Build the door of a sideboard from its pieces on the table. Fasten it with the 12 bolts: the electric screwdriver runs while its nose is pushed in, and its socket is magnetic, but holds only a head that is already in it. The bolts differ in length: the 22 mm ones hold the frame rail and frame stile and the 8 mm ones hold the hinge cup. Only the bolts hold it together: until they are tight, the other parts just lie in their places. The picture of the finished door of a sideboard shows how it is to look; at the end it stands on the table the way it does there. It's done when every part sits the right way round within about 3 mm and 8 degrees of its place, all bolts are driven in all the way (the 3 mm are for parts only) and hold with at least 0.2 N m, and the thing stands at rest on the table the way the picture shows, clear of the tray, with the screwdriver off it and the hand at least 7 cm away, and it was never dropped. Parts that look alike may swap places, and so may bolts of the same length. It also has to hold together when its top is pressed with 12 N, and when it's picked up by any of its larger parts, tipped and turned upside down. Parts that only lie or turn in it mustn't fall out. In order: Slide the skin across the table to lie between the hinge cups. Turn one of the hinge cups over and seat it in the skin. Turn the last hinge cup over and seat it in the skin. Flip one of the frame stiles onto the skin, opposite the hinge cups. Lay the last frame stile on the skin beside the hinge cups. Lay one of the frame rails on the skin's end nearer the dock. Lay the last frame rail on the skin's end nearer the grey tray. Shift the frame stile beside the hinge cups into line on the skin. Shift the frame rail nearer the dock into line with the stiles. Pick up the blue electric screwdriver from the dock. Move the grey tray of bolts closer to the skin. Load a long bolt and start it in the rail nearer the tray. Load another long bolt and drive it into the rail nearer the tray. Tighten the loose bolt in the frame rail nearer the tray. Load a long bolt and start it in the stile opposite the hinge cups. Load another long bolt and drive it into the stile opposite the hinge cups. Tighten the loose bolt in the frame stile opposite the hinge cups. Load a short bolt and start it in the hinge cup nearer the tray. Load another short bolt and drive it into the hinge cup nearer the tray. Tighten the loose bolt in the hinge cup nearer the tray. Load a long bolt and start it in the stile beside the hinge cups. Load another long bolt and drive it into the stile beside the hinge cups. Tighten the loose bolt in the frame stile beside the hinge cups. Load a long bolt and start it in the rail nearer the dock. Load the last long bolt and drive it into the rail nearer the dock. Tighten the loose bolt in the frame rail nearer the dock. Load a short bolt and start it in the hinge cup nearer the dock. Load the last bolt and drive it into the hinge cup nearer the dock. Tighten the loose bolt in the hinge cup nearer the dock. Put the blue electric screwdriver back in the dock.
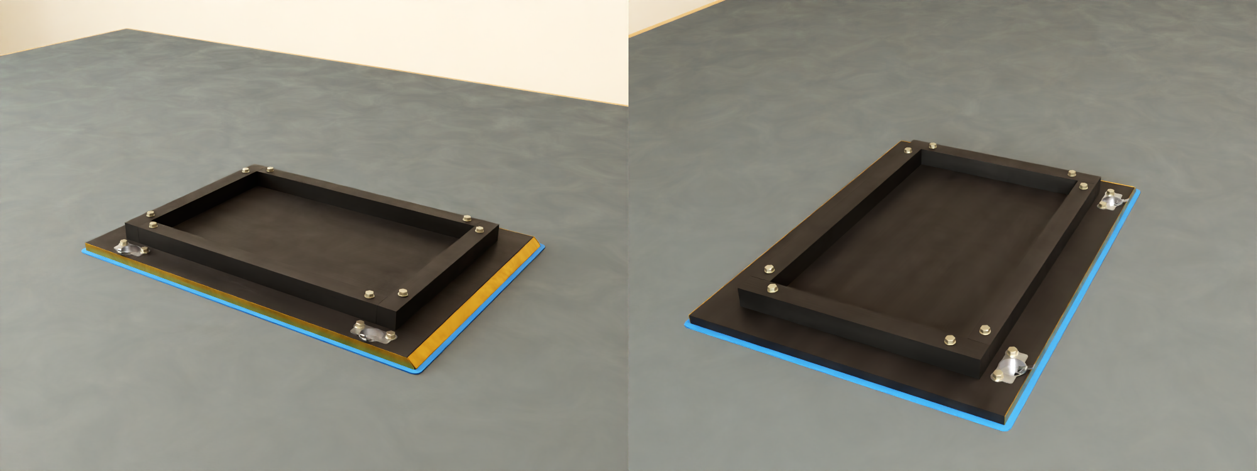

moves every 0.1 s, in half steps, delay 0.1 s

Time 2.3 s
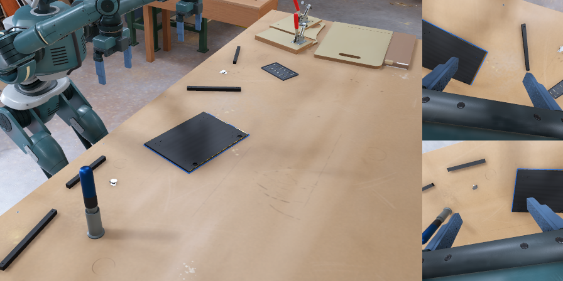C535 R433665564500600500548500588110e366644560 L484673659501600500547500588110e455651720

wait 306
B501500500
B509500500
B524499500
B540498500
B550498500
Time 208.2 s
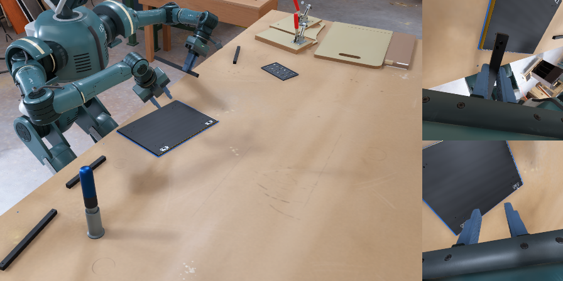C535 R464707602535582546574446540040e386675532 L475716673455573449456432442014e458694761

R500464524525512487500 L457462416455510535500
R500464524525510487500 L467464413458506539500
R500466524523510488500 L481468411464504540500
R500468524523512488500 L495472410472502543500
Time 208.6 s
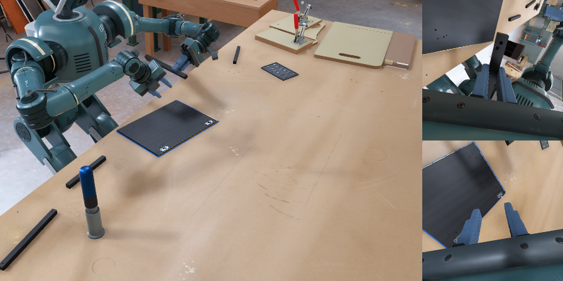C535 R464699608546569556571434523040e382677530 L467709655435539434476408469014e463707751

R500470522525512487500 L513480410482502544500
R500472522525512487500 L527486411491502547500
R500476522523512486500 L537490410495502549500
R500476522523512486500 L541492409499502548500
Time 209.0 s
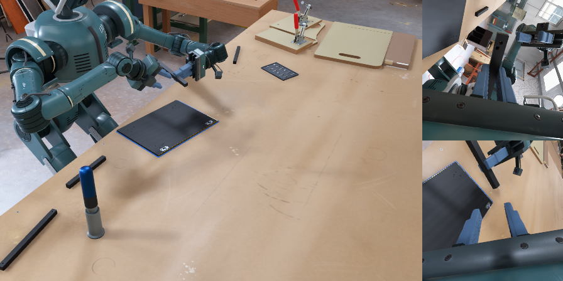C535 R464693613558553562565424504040e379680529 L472705635426508434509403478014e470719730

R500474522525512487500 L543492409499502548500
R498476522523510488500e490504497 L543492411499502548500
R498478518521510488500 L538494422501502544500
R500480516517508490500 L533494434500500536500
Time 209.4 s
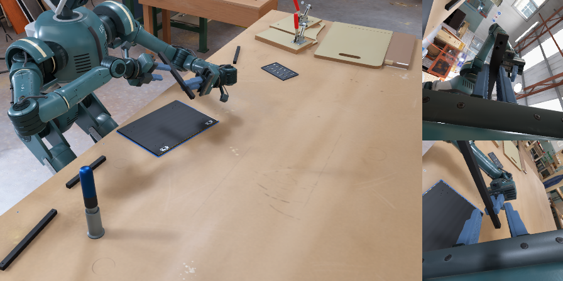C535 R464688617567537564558420486040e376681528 L481703616426481436542412478014e473724708

R499486512513506493500 L525494451501500526500
R501492508510504495500 L517498470502500518500
R500496504 L509498487
L504500496
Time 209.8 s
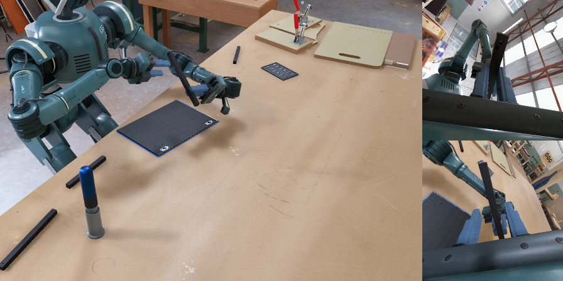C535 R464686619571530564554419478040e377684529 L485702609429471436554419478014e473724699

hold
hold
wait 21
R502502502
R509504507
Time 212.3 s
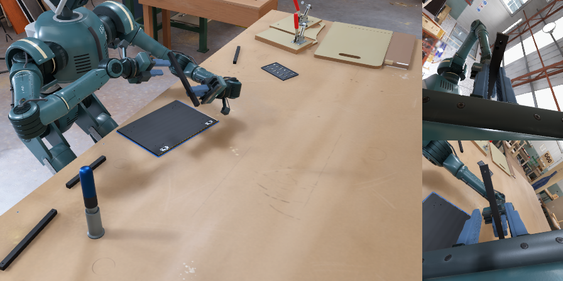C535 R464686619571530564554419478040e377684529 L485702609429471436554419478014e473723699

R518508514
R524512522
R529514525
R531514525
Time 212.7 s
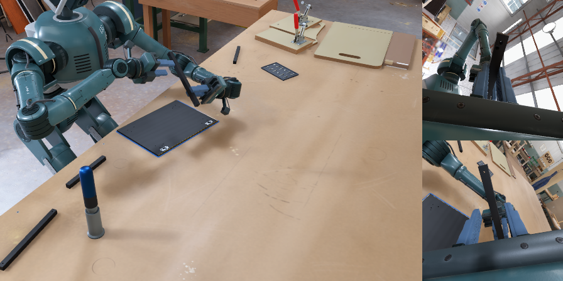C535 R469688623571530564554419478040e384686531 L485702609429471436554419478014e473723699

R527510523
R520508520
R513506513
R509504507
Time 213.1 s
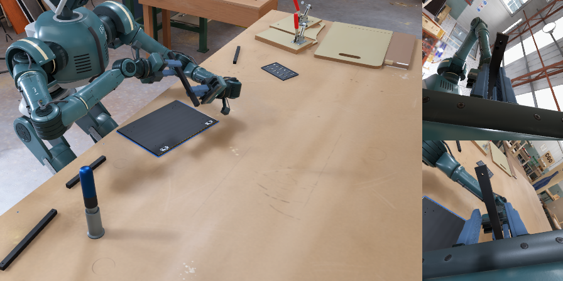C535 R474690628571530564554419478040e390688534 L485702609429471436554419478014e473723699

hold
R502500502
R500500500500500500460
hold
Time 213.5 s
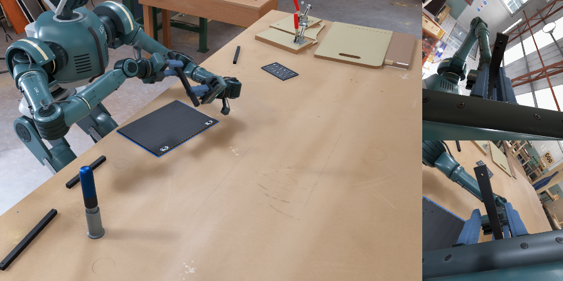C535 R475691628571530564554419478039e390688535 L485702609429471436554419478014e473723699

hold
hold
hold
hold
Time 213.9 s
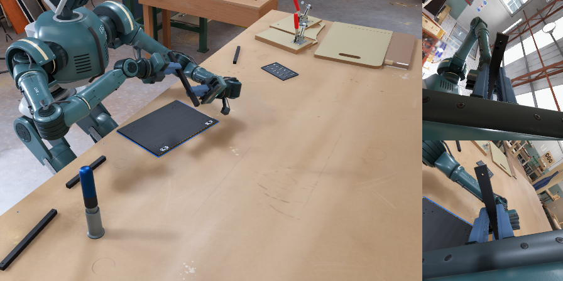C535 R474691628571530564554419478014e390688535 L485702609429471436554419478014e473723699

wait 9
L500500500498500500500
hold
hold
hold
L500500500500500500526
hold
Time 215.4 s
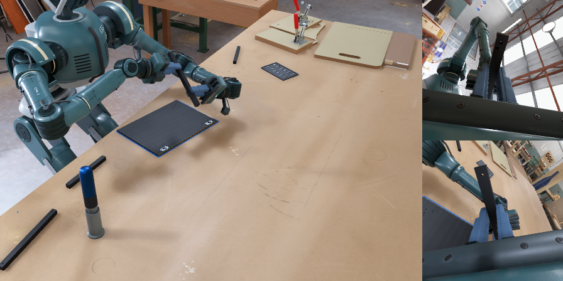C535 R474691628571530564554419478014e390688535 L485702609429471436554419478018e473724699

hold
hold
hold
hold
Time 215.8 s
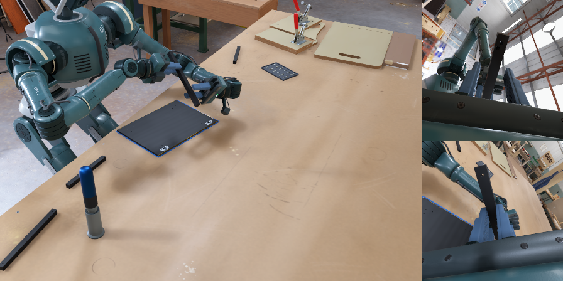C535 R474691628571530564554419478014e390688535 L485702609429471436554419478040e473724699

L500502502
L505502506
L511504509
L520506516
L527510523
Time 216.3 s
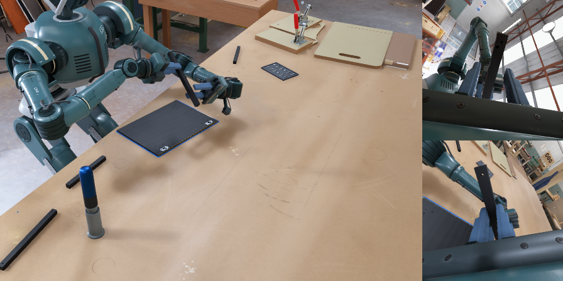C535 R474691628571530564554419478014e390688535 L487703611429471436554419478040e473723699

R500502502500502504500 L531512527
R500508504499506508500 L529512525
R499516506494510517500 L520508520
R495524509492516525500e527478513 L513506513
